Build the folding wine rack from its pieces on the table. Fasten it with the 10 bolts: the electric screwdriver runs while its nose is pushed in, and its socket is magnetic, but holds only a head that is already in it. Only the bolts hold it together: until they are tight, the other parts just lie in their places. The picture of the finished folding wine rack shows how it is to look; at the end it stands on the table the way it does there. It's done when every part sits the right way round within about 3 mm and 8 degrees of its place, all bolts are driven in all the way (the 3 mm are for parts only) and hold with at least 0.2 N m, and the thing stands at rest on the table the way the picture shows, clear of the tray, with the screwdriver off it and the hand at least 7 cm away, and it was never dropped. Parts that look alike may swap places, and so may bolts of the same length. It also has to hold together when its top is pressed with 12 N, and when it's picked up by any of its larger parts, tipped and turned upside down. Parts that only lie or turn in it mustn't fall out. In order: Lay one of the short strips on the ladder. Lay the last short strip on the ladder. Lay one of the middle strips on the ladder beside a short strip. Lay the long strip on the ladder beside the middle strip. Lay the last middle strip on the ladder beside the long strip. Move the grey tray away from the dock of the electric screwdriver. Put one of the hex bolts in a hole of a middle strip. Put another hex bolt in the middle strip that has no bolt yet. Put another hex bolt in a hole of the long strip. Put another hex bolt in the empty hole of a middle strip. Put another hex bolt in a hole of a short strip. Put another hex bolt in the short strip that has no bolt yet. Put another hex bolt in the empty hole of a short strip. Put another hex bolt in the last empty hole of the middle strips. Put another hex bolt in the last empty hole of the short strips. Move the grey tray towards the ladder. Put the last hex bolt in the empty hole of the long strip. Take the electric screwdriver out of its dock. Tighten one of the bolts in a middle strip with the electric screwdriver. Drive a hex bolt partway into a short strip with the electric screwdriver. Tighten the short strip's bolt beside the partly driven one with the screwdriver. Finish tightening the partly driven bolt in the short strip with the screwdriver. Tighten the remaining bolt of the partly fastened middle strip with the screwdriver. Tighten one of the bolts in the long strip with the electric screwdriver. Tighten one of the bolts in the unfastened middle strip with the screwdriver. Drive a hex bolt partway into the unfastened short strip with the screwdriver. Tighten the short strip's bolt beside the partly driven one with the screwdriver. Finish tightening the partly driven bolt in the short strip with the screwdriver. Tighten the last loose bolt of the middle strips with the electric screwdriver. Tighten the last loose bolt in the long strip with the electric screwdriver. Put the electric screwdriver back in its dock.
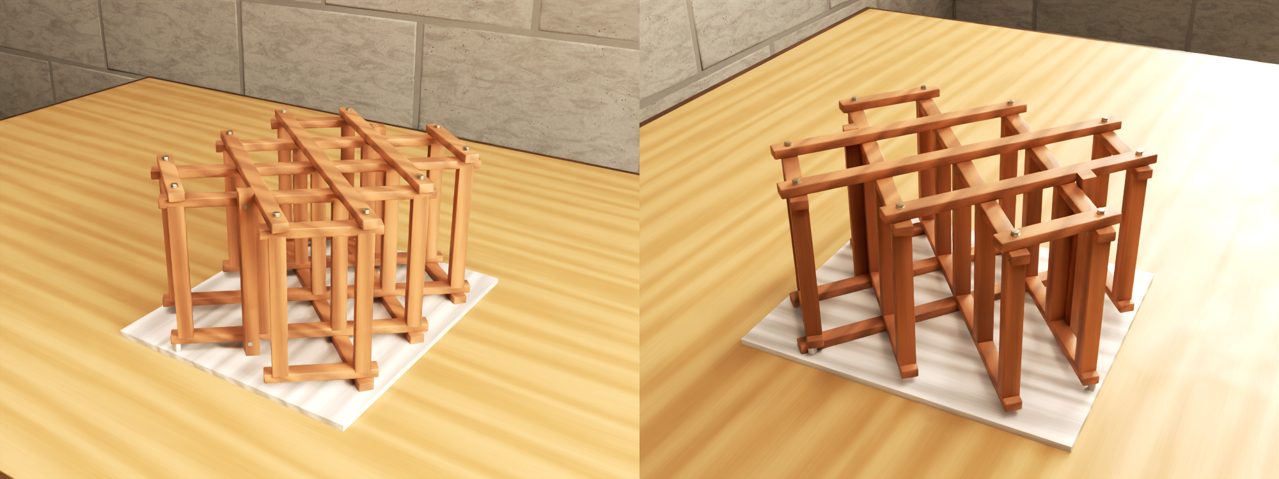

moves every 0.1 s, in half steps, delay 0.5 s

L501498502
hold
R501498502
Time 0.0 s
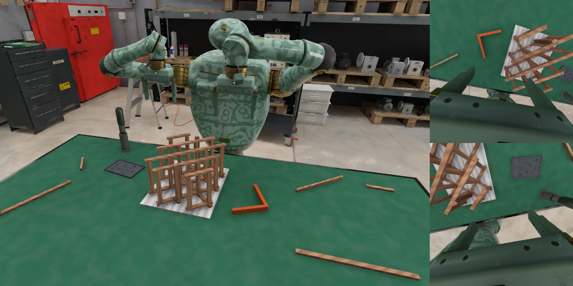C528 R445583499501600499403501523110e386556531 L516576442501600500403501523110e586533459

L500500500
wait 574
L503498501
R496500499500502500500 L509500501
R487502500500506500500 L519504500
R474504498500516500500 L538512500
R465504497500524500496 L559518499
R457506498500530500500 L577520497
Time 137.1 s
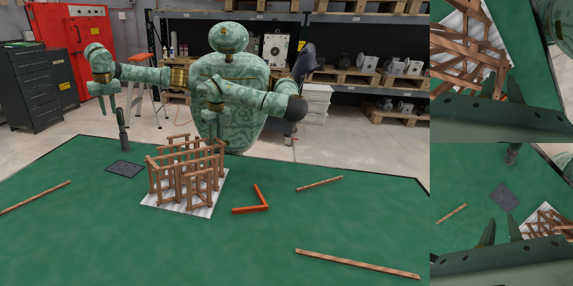C528 R395593483499600500582501557025e381564549 L502616477500600500583500556026e567572448

L559452450500476500500
L572464444500470500500
L579474446500468500503e590486512
L583482451499466498500
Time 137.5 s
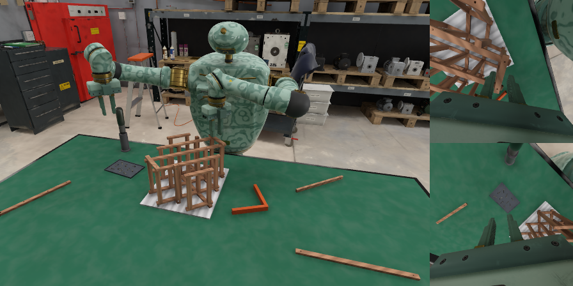C528 R395593483499600500582501557025e381564549 L504609476500600500582500558026e568568448

L586488454499466498500
L589494464499466498500
L590500472499464498504
L590504478499464498500
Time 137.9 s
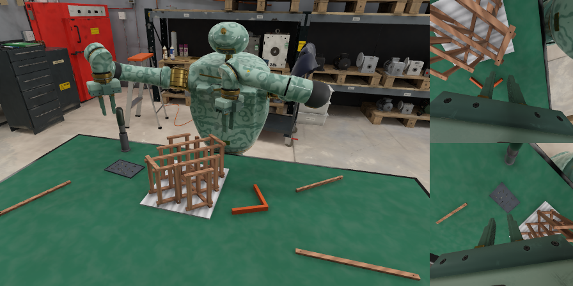C528 R395593483499600500582501557025e381564549 L517600465499600500570501572027e583559449

L594506483501466497500
L595506487500466500500
L596510491500466500504
L595516495499466498500
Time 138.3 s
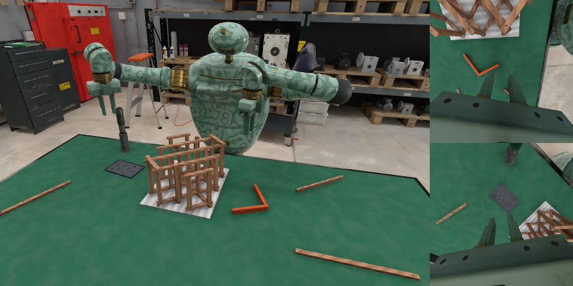C528 R395593483499600499582501557025e381565549 L537598456499600499546501589033e608558456

L595520500501466497500
L594524508501466497500
L594528515499468498500
L595534519499468498500
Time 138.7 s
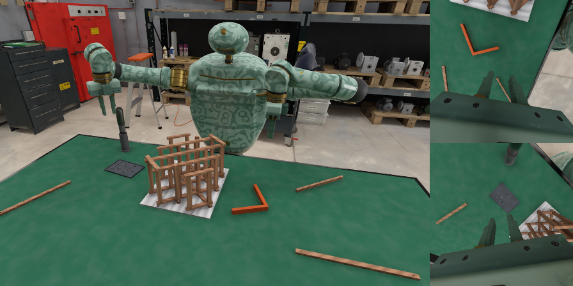C528 R395593483499600500582501557025e381565549 L557599453499600499522501597037e626561468

L594538521501470497505
L593544526501472497500
L590548529499474498497
L584556531500476500500
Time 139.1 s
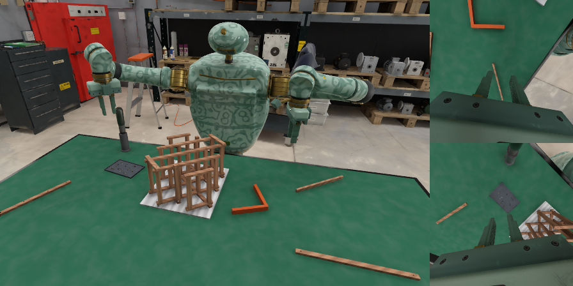C528 R395593483499600500582501557025e381565549 L577604454499600499497501600037e641566483

L580564530500478500500
L567576528499482498500
L552584523499488498500
L536588519499492498500
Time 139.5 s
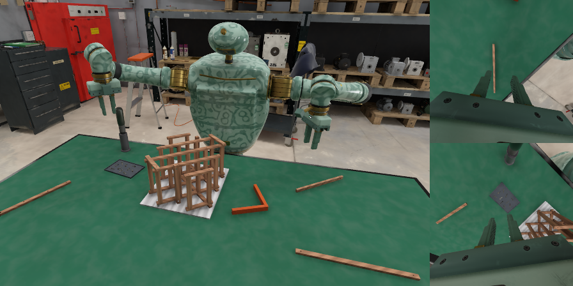C528 R395593483499600500582501557025e381565549 L594612458500600499479501598042e649572499

L522584516
L512574511500498500500
L504558505
L500538500
